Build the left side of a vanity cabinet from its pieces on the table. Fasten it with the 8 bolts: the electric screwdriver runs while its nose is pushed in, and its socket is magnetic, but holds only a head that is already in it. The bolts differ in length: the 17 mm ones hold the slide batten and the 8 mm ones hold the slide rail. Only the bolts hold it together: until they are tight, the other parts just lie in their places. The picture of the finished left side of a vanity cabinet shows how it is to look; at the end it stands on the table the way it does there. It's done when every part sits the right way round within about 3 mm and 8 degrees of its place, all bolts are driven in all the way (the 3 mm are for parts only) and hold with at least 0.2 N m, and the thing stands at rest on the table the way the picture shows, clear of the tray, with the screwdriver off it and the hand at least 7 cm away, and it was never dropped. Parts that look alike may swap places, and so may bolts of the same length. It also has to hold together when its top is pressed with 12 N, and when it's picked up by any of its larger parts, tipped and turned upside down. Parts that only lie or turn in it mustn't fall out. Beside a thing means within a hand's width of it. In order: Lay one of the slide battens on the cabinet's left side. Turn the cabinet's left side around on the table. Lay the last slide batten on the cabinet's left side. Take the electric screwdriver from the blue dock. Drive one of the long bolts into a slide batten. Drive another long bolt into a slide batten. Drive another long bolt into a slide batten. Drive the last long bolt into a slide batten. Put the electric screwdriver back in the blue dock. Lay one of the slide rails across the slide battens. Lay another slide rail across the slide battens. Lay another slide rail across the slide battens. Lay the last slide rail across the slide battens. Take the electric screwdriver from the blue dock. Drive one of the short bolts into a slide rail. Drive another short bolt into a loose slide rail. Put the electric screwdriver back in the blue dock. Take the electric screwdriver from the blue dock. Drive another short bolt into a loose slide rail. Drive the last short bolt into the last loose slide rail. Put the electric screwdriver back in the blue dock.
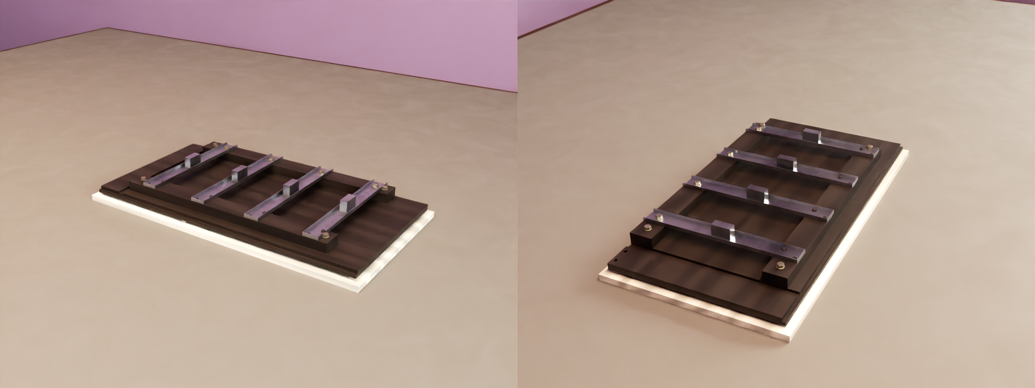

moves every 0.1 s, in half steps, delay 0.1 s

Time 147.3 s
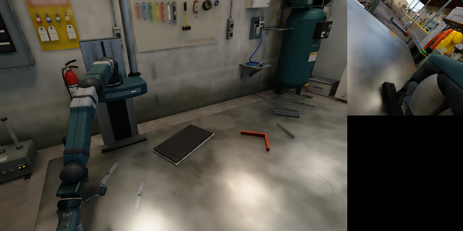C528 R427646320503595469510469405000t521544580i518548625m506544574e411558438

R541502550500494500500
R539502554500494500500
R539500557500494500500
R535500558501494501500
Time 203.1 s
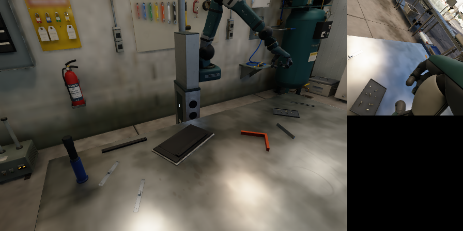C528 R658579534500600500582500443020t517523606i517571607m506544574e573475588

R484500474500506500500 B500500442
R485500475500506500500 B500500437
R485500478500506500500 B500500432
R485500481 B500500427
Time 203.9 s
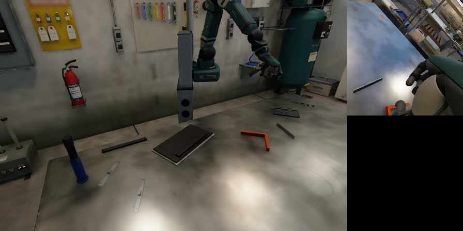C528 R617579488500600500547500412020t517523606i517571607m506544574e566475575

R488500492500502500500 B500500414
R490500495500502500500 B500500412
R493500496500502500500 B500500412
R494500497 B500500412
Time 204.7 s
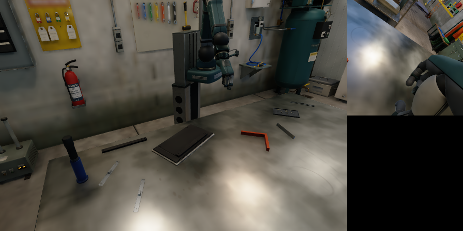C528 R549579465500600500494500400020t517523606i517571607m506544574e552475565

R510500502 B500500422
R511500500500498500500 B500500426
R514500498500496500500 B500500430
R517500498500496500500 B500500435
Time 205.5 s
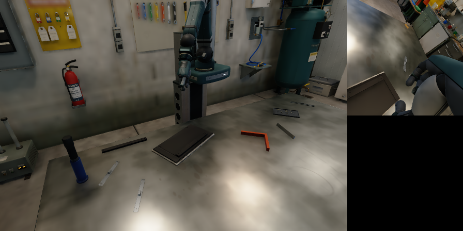C528 R507579469500600500463500407020t517523606i517571607m506544574e541475564

R527500494500494500500 B500500465
R529500493500494500500 B500500471
R529500493500494500500 B500500479
R530500491500494500500 B500500486
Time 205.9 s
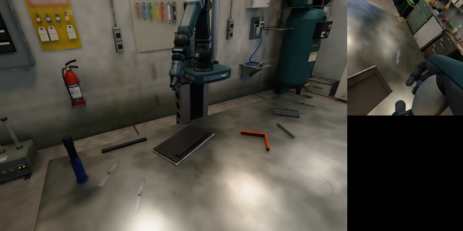C528 R500579472500600500458500409020t517523606i517571607m506544574e539475564

R530500491500494500500 B500500493
R530500491500494500500
R526500492500494500500
R519500494
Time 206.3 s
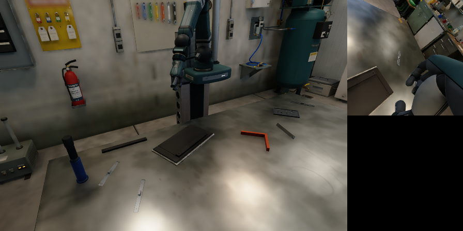C528 R504579470500600500461500408020t517523606i517571607m506544574e540475564

R512500495500498500500
R506500497
hold
hold
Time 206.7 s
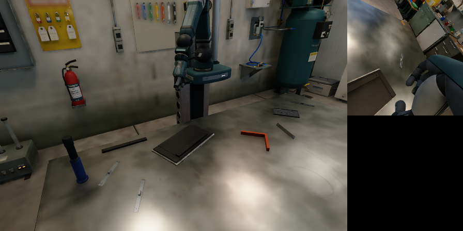C528 R506579470500600500462500407020t517523606i517571607m506544574e540475564

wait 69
R501500499
R517504489500496500500
R538510479500490500500
R562518464500484500500
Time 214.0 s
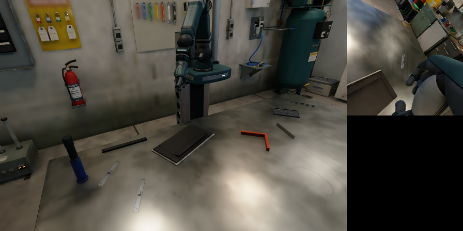C528 R510581467500600500467500406020t517523606i517571607m506544574e540475562

R579524453500480500500
R592526452500476500500
R599524457500476500500
R603524464499476499500
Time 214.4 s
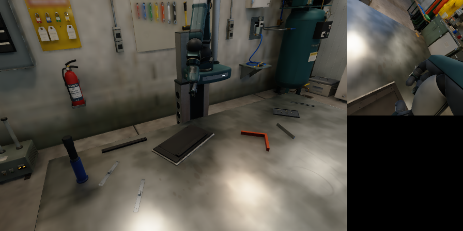C528 R529586458499600501483501402020t517523606i517571607m506544574e542477555

R606524470499478499500
R606524475499478499500
R605524478499478499500
R608524478499476499500
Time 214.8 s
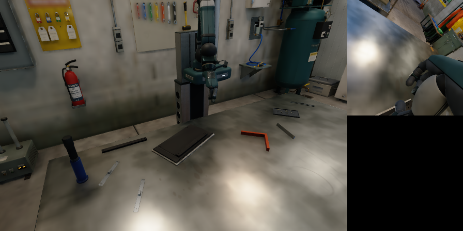C528 R546590453499600500497500400020t517523606i517571607m506544574e547479548

R611524478500476500500
R614520481499478499500
R617516484499478499500
R615520494499478499500
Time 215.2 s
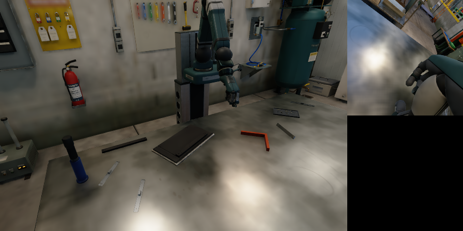C528 R569595449499600500513500401020t517523606i517571607m506544574e553483542

R612524500500478500500
R610524507500480500500
R607522512499480499500
R608522517499480499500
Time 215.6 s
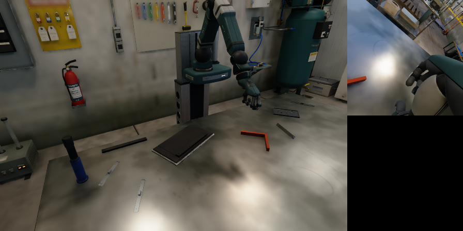C528 R593600450499600500530500405020t517523606i517571607m506544574e561486537

R610520518500480500500
R608522522500480500500
R607522526500480500500
R603522535500480500500
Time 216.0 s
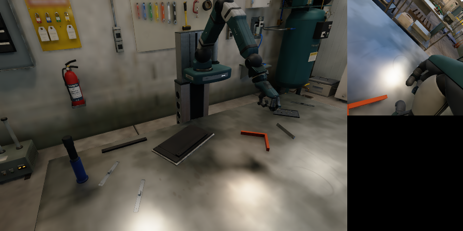C528 R612604453499600500543500410020t517523606i517571607m506544574e570490535

R602522539499480499500
R603524543499480499500
R603524543499480499500
R602522545500480500500
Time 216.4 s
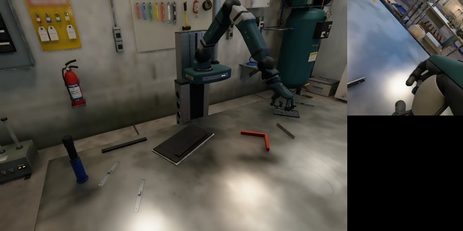C528 R633609461500600500556500417020t517523606i517571607m506544574e579494535

R597520549500480500500
R593520553500480500500
R590520556499482499500
R588522563501482499500
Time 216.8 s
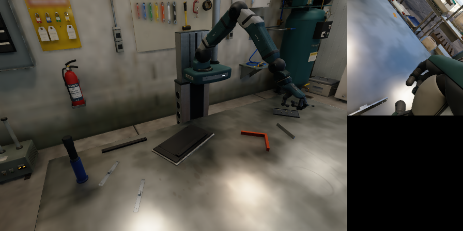C528 R654614472500600500568500427020t517523606i517571607m506544574e589498537

R588522568501480499500
R585522571500480500500
R581518569499482499500
R580518571500482497500
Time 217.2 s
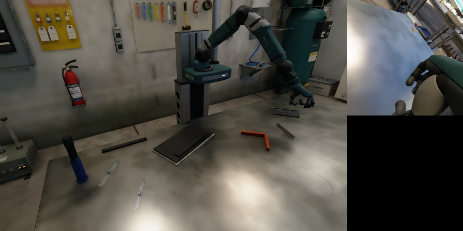C528 R671618486500600500578500437020t517523606i517571607m506544574e598503540

R581516575500482500500
R578518581500480500500
R574518582500482500500
R569520586500482497500
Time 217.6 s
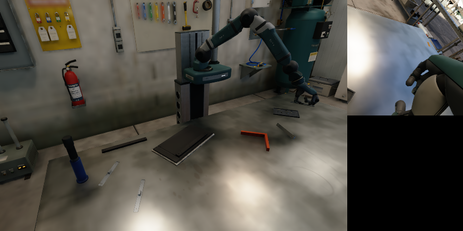C528 R685621500499600500585500447020t517523606i517571607m506544574e606507546

R566522586500482497500
R562520590500482500500
R559518593500482500500
R557516597500482500500
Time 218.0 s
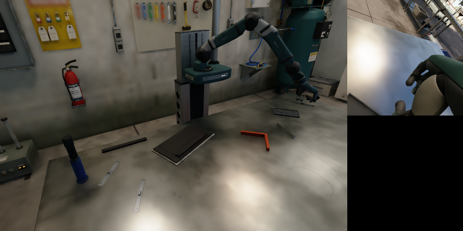C528 R700626520500600500592500460020t517523606i517571607m506544574e613512553

R555516597500482500500
R549516594500482500500
R545516589500484497500
R534516575501488499500
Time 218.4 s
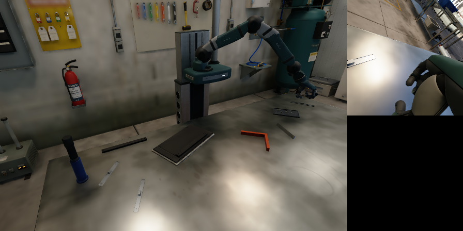C528 R710630539500600500596500472020t517523606i517571607m506544574e619516560

R525512556500490500500
R513506532
R505500514
hold
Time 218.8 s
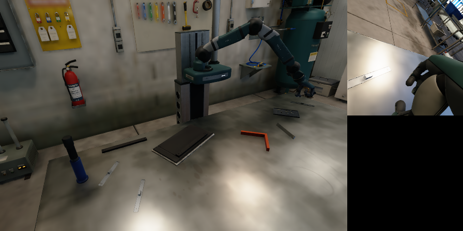C528 R713631544500600500597500475020t517523606i517571607m506544574e621518564

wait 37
Rt500501500i500499502
Rt500506497i499495508
Rt501514489i499486515
Rt503518480i500482515
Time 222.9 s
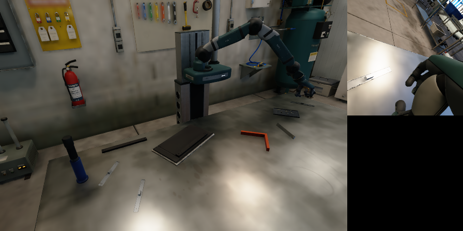C528 R713631544500600500597500475012t517528603i516567616m506544574e621518564

Rt503515480i501483509
Ri501489502
Rt501503492i501492499
Rt501502495
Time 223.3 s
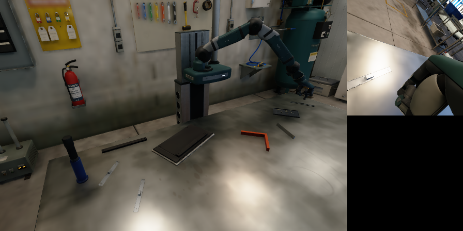C528 R713631544500600500597500475000t520543584i517552626m506544574e621518564

Rt501501497
hold
hold
R500502508500498497500
R502506531498494489500
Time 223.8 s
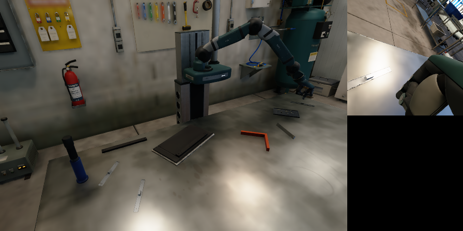C528 R713631545501600500597499476000t521544581i517547624m506544574e621518564

R504510557496490481500
R504514578495486474500
R504518586495486469500
R504522589495486469500
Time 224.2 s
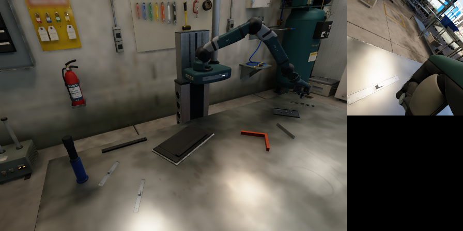C528 R714634559518598497597482484000t521544581i517547624m506544574e622518570

R503526577498488474500
R502534550499492484500
R502538523500496492500
R500538508
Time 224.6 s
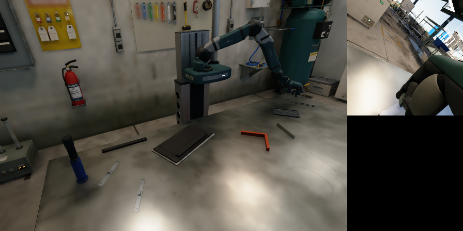C528 R715639569530595497595470490000t521544581i517547624m506544574e626524575

R498530504
R499516501
hold
hold
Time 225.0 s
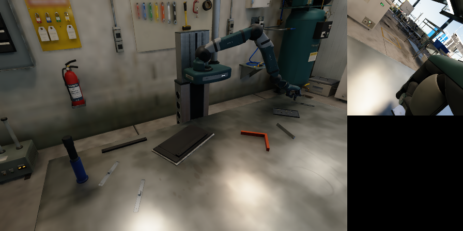C528 R715644570531595497595469490000t521544581i517547624m506544574e627527575

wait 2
R500500500
R500506500
R503510500
R503510500
R500510500
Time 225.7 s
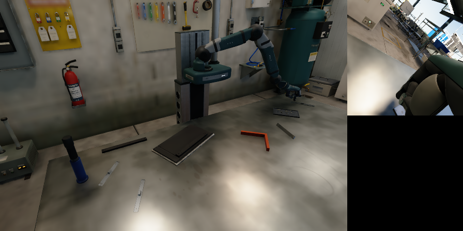C528 R716646570531595497595469491000t521544581i517547624m506544574e628528575

R496506498
R493502493
R489500488500502500500
R485502484
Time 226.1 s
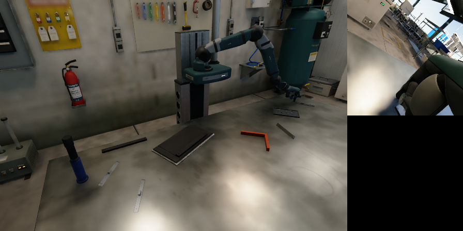C528 R715647569531595497595469490000t521544581i517547624m506544574e628528574

R481500477500504500500
R477500469500506500500
R476500462500506500500
R477500458500508500500
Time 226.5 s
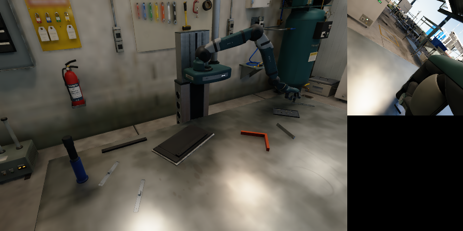C528 R711647564531595496594469487000t521544580i517547624m506544574e627527571

R482502457500508500500
R485502457499506501500
R487500463499506501500
R491498470500506500500
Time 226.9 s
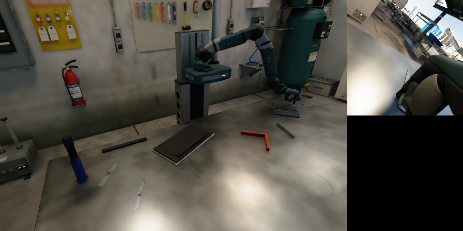C528 R707647556530595494593469482000t521544580i517547624m506544574e626526567

R496492484
R501482499500500500500
R503464506
R501450504
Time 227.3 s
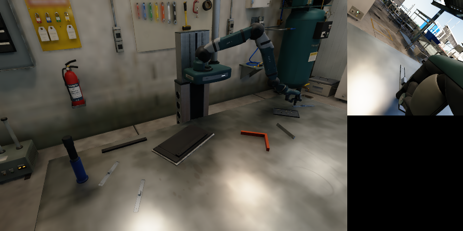C528 R707643554530595494593469481000t521544580i517547624m506544574e624523567

R499450501
R496456498
R496474498
hold
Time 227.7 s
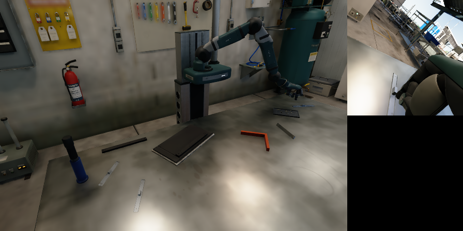C528 R706634554530595494593469481000t521544580i517547624m506544574e621516567

hold
hold
hold
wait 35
R514502498500500503500
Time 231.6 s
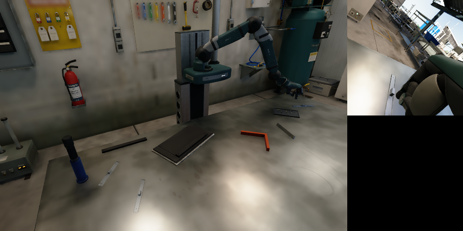C528 R706634554530595494593469481000t521544580i517547624m506544574e621516567

R537504493503500509500
R566506488504500516500
R584506485503500521500
R578512484504500519500
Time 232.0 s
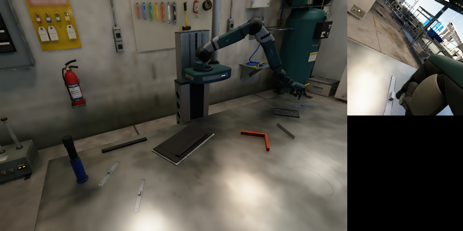C528 R715635552523597495595477480000t521544580i517547624m506544574e624522567

R557520488502500514500
R530528491501500507500
R512530495
R501526499
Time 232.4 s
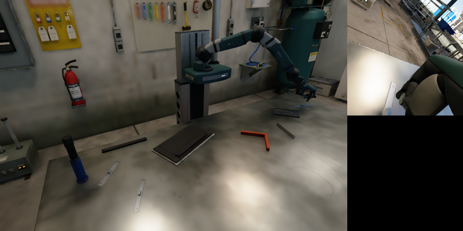C528 R725640550513599497597487480000t521544580i517547624m506544574e627531566

hold
hold
hold
hold
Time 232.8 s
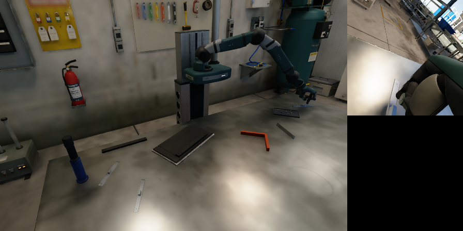C528 R726642550514599497597486480000t521544580i517547624m506544574e628533566

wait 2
R499504499
R497510497
R497514497
R497514497
R494508497
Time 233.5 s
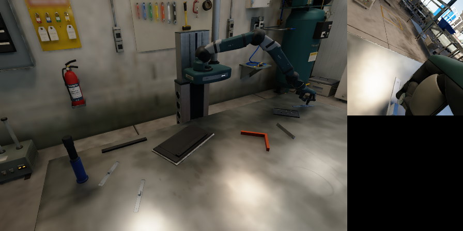C528 R725644549514599497597486480000t521544580i517547624m506544574e628534566

R492504497
R487500498500502500500
R486500500
R476498501
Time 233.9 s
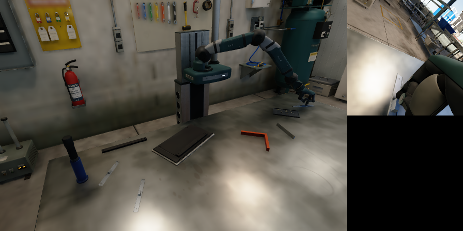C528 R723645549514599497597486479000t521544580i517547624m506544574e628533565

R465496500
R456496500500502500500
R456498500
R456500500
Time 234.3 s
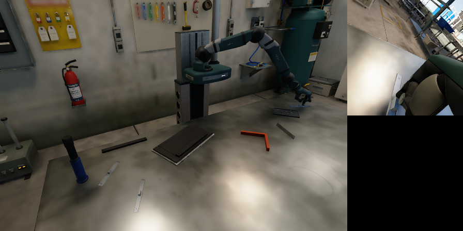C528 R716645549514599497597485479000t521544580i517547624m506544574e626527565

R456502500
R455502501501502501500
R458500501
R458500501500502500500
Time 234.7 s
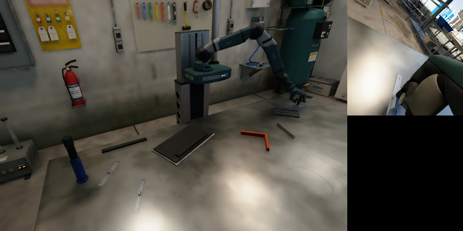C528 R707645549514599497596486477000t521544580i517547624m506544574e624523565

R459500500
R463500499
R472502499
R484496501
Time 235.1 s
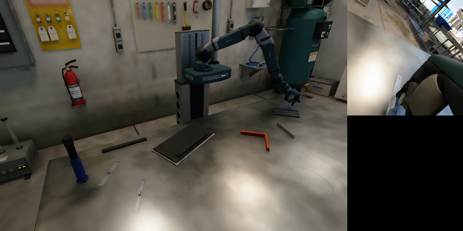C528 R699645549514599496596486477000t521544580i517547624m506544574e622519564

R497486500501500501500
R503470500
R501454499
R500448497500500500500
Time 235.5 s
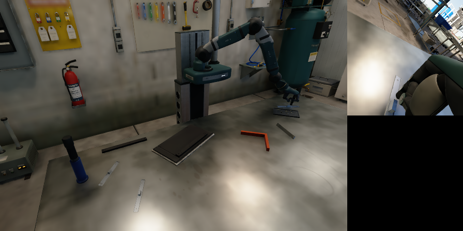C528 R698640549513599497596486476000t521544580i517547624m506544574e620515565

R500452497
R500470497
hold
R500498500
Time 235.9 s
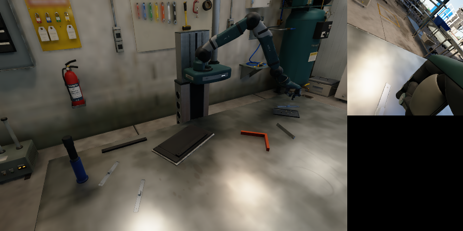C528 R698633549513599496596486476000t521544580i517547624m506544574e617510565

hold
hold
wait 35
R499500493500502497500
R498504474497504491500
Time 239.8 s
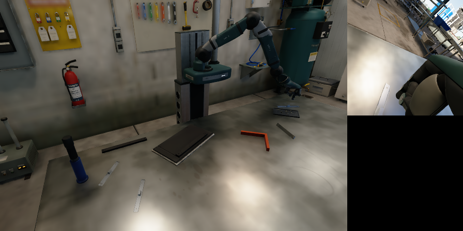C528 R698633549514599496596485476000t521544580i517547624m506544574e617510565

R497508453496508484500
R495514439494512479500
R494522440494510479500
R493532460495508486500
